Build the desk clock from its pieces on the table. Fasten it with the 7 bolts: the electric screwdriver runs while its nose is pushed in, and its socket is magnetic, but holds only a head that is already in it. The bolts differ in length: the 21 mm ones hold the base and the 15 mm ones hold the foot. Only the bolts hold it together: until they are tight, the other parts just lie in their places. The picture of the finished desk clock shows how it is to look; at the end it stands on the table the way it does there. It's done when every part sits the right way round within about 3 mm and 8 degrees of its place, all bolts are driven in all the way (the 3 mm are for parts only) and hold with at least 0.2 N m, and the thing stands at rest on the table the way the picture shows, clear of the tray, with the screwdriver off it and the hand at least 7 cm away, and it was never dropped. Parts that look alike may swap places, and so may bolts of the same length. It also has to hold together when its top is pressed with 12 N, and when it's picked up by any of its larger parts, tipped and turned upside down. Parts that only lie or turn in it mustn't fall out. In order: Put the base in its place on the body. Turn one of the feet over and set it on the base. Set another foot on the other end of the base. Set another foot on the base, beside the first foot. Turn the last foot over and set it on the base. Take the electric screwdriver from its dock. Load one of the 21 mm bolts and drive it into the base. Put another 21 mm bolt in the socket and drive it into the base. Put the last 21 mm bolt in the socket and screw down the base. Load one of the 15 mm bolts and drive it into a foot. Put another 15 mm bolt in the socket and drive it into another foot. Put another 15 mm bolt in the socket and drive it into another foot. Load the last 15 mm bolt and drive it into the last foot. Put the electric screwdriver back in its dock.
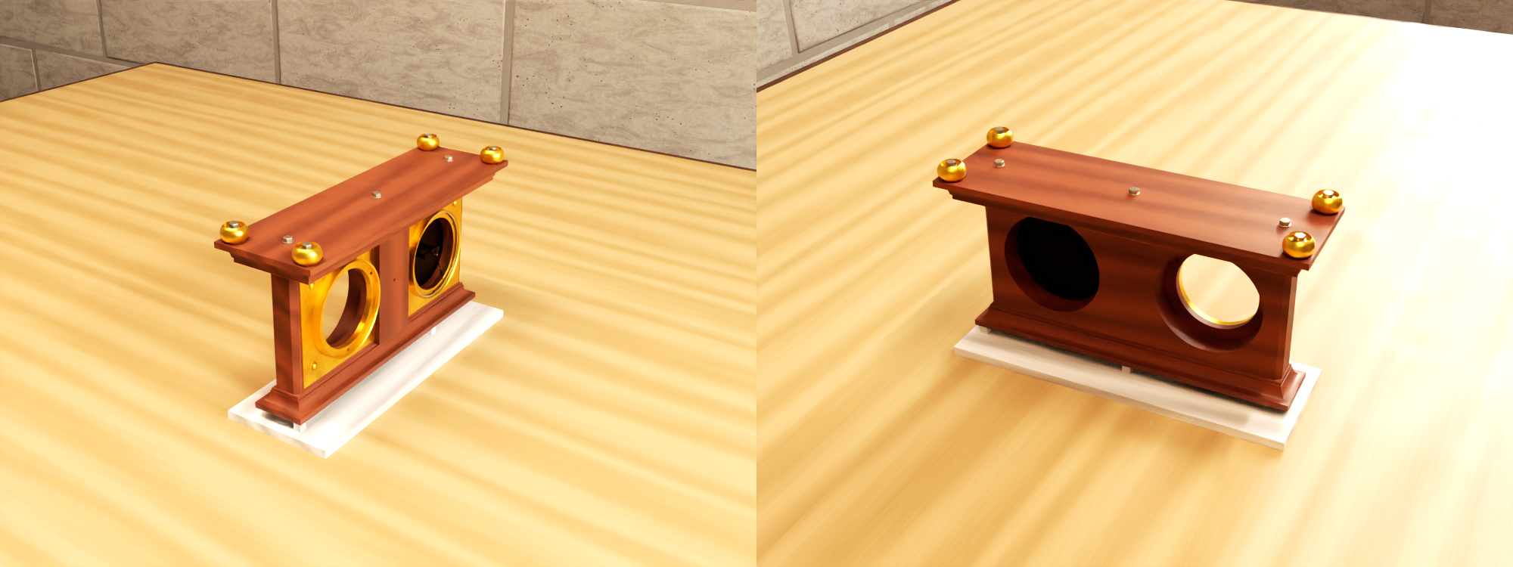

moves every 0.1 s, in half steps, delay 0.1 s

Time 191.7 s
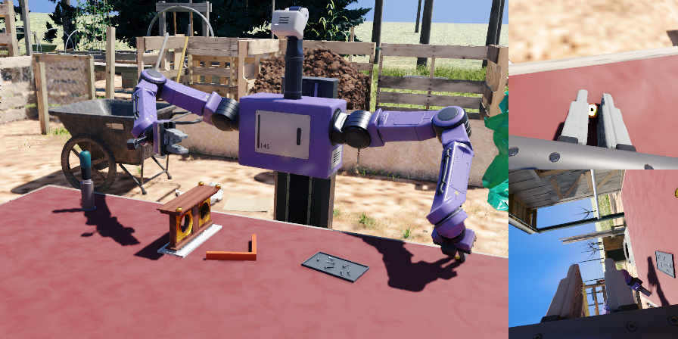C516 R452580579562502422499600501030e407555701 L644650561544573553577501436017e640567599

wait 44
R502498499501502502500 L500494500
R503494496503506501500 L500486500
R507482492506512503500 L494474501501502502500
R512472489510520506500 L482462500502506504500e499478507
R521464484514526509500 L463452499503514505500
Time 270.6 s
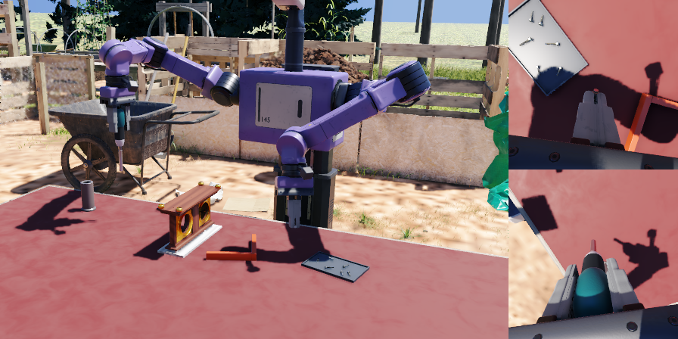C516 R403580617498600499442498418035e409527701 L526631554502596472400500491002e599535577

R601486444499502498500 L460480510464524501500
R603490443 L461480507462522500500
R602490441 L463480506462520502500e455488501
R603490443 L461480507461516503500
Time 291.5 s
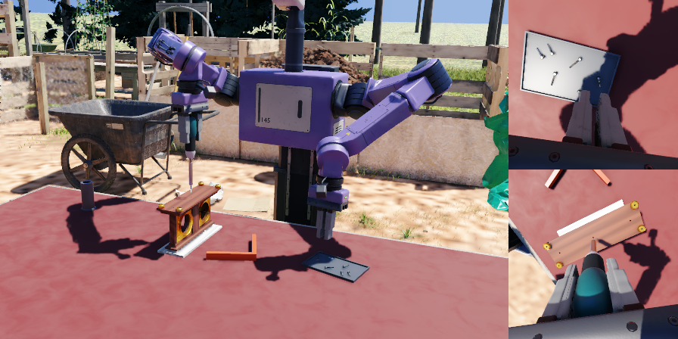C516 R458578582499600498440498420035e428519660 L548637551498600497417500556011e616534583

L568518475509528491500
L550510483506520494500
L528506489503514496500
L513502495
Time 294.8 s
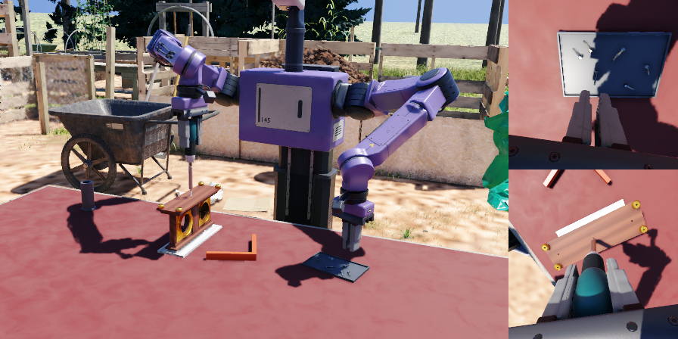C516 R458582582499600498440498420035e427520660 L563641545505600504431500572011e621539584

R499506503
R501506502
R501506502
R500506500
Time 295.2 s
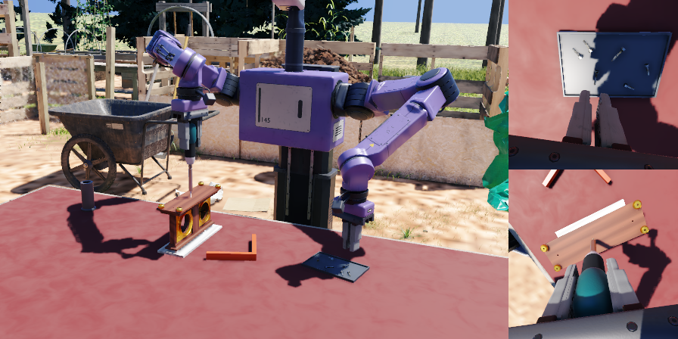C516 R458583582499600498440498420035e426521660 L563641545505600504431500572011e621539584

R500504500
R500504500
hold
hold
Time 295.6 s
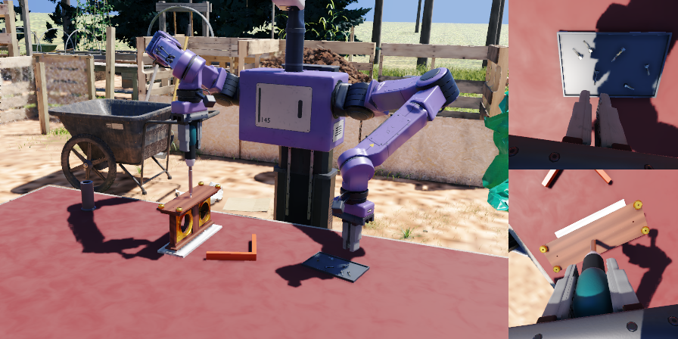C516 R458584582499600498440498420035e426521660 L563641545505600504431500572011e621539584

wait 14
R500502500
R500508500
R500510500
R501512502
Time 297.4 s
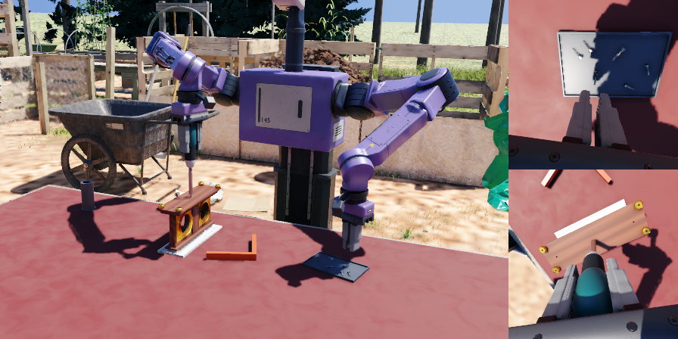C516 R458585582499600498440498420035e426522659 L563641545505600504431500572011e621539584

R499510503
R499514503
hold
R499508498
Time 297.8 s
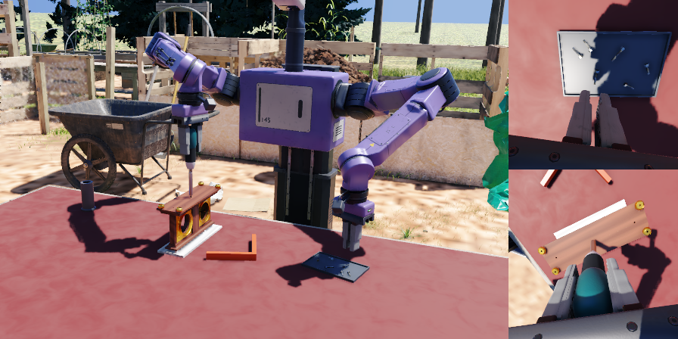C516 R458586582499600498440497420035e426522659 L563641545504600504431500572011e621539584

hold
R500508500
hold
R498510501
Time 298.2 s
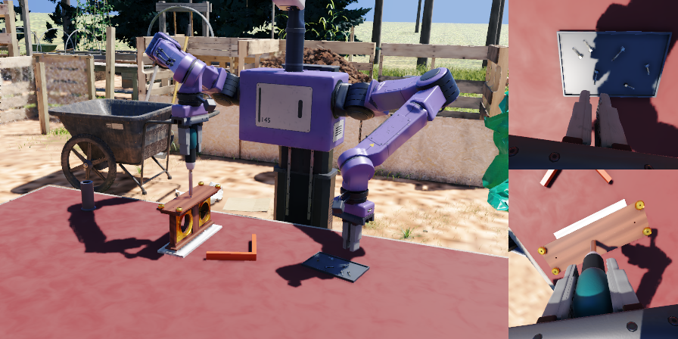C516 R458587582499600498440498420035e426522659 L563641545504600504431500572011e621539584

hold
hold
hold
hold
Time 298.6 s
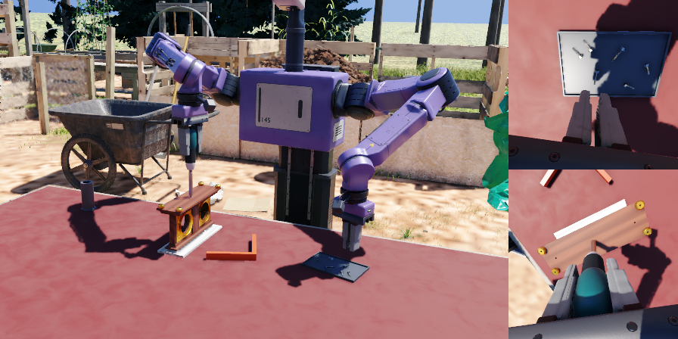C516 R458587582499600498440498420035e426522659 L563641545504600504431500572011e621539584

hold
hold
hold
hold
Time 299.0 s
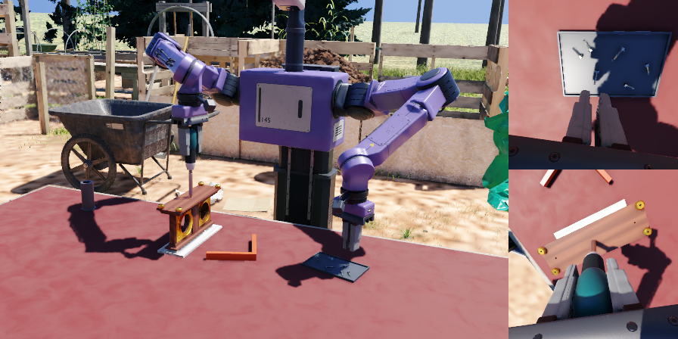C516 R458587582499600498440498420035e426522659 L563641545504600504431500572011e621539584

R500510500
hold
R500508500
hold
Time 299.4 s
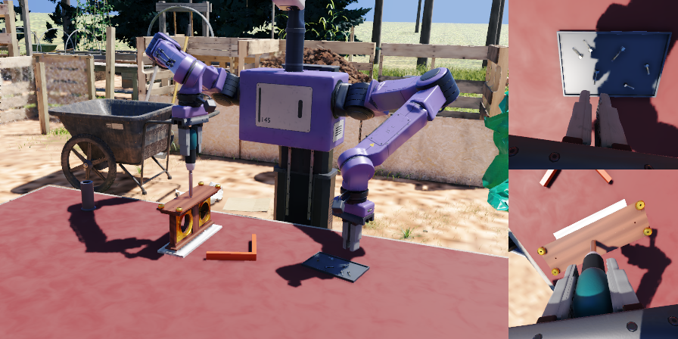C516 R458587582499600498440498420035e426522659 L563641545504600504431500572011e621539584

R498508501
hold
hold
hold
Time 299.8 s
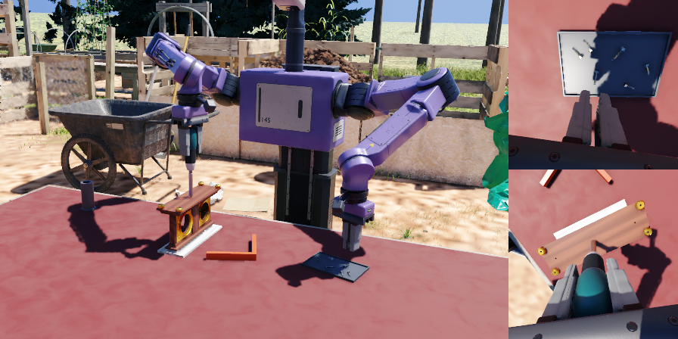C516 R458587582499600498440498420035e426522659 L563641545504600504431500572011e621539584

hold
R500510500
hold
hold
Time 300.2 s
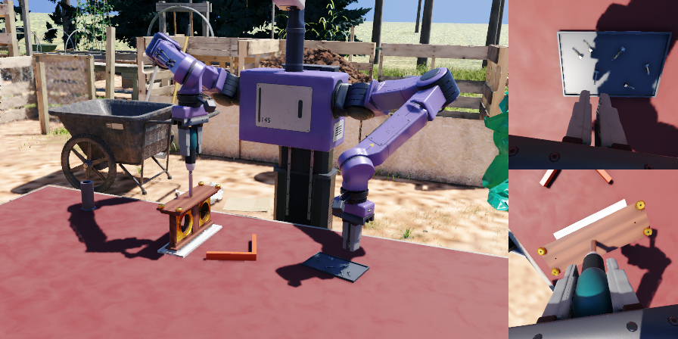C516 R458587582499600498440498420035e426523659 L563641545504600504431500572011e621539584

hold
hold
hold
hold
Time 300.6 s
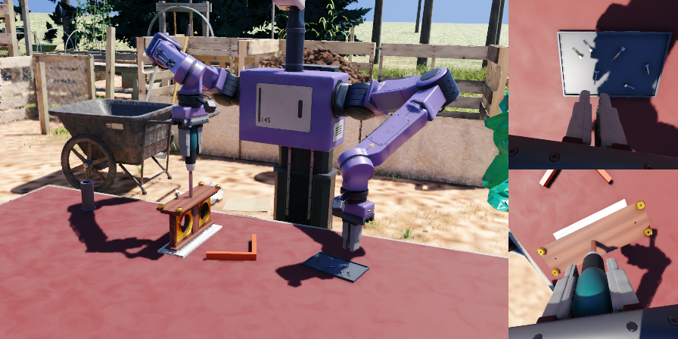C516 R458587582499600498440497420035e426523659 L563641545504600504431500572011e621539584

R497510499
hold
hold
hold
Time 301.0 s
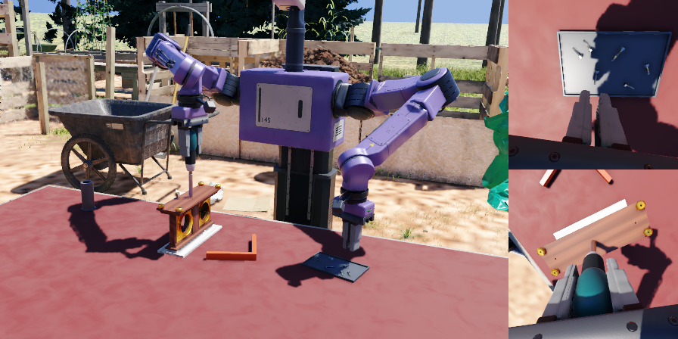C516 R458588582499600498440498420035e426523659 L563641545504600504431500572011e621539584

hold
hold
R500508500
hold
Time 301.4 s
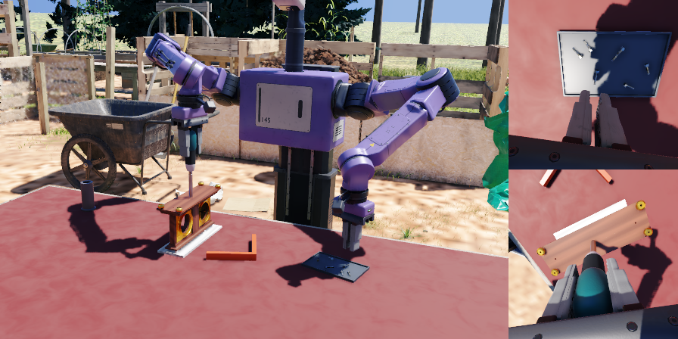C516 R458588582499600498440498420035e426523659 L563641545504600504431500572011e621539584

R500510500
hold
hold
hold
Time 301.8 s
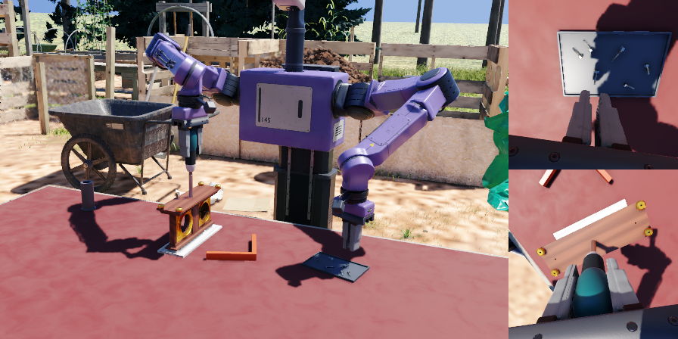C516 R458588582499600498440498420035e426523659 L563641545504600504431500572011e621539584

hold
hold
R498510501
hold
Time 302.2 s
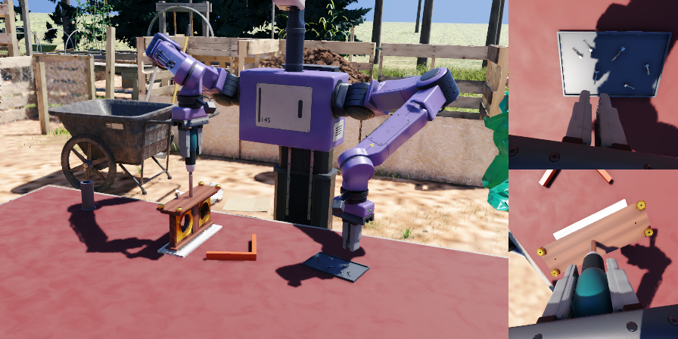C516 R458588582499600498440498420035e426523659 L563641545504600504431500572011e621539584

hold
hold
hold
hold
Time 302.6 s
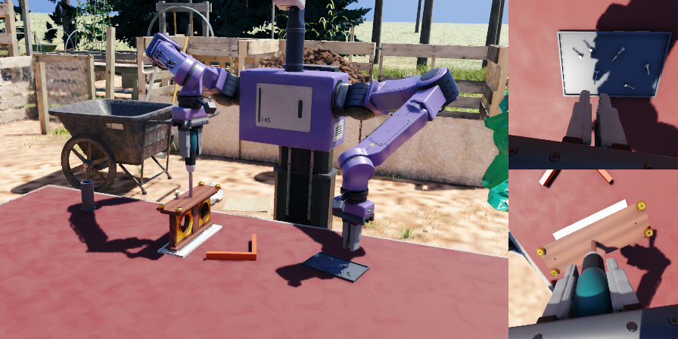C516 R458588582499600498441497419035e425523659 L563641545504600504431500572011e621539584

hold
hold
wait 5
Re489522497
hold
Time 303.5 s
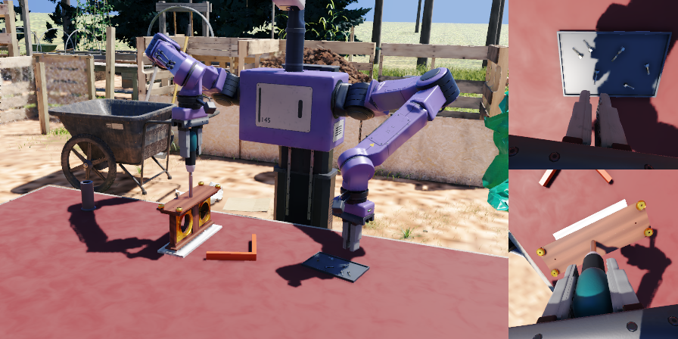C516 R458588582499600498440498420035e425523659 L563641545504600504431500572011e621539584

hold
hold
hold
hold
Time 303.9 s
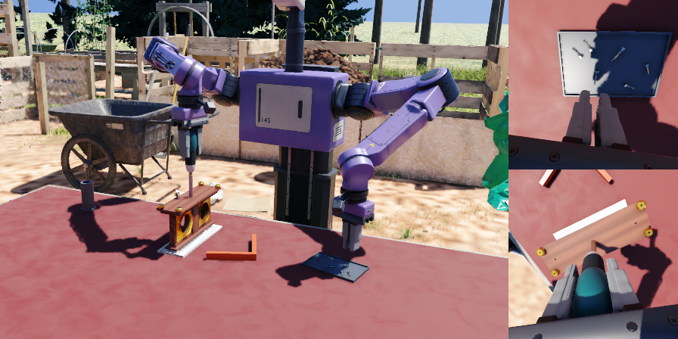C516 R458588582499600498440498420035e424525659 L563641545504600504431500572011e622540584

hold
hold
hold
hold
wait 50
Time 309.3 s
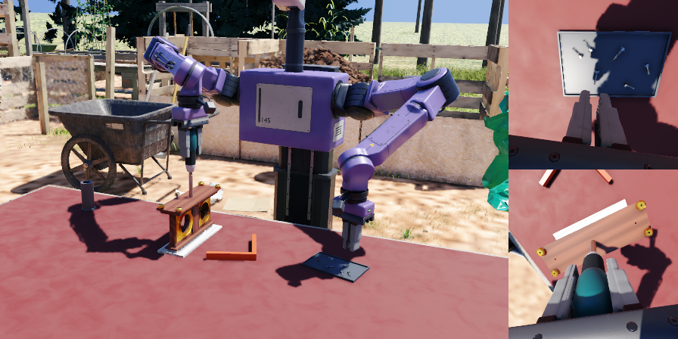C516 R458588582499600498440498420035e424525659 L563641545504600504431500572011e622540584

hold
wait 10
R500506500
R500492500 L496512497500496500500
R500476500 L495524496500492500500
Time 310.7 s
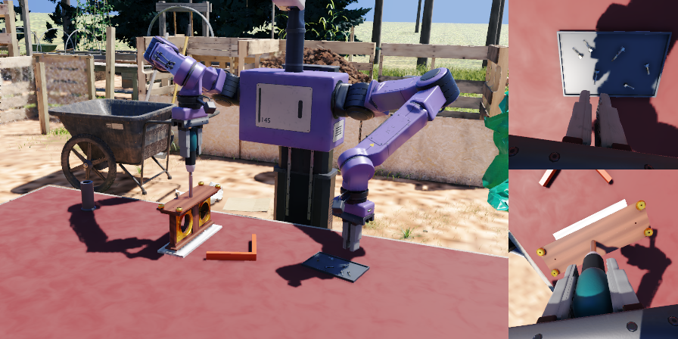C516 R458588582499600498440498420035e424525659 L563641545504600504431500572011e622540584

R500464500 L496536493500488500500
R498452501 L496540493500488500500
R501460502 L498536496
R501472502 L498528501500496500500
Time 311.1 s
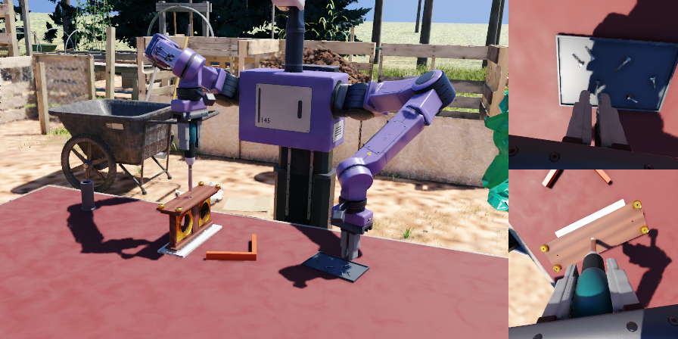C516 R458582582499600498440498420035e425523659 L562647544504600505426500567011e618541582

R503486501 L498520501
L499514498
L500510500
L500506500
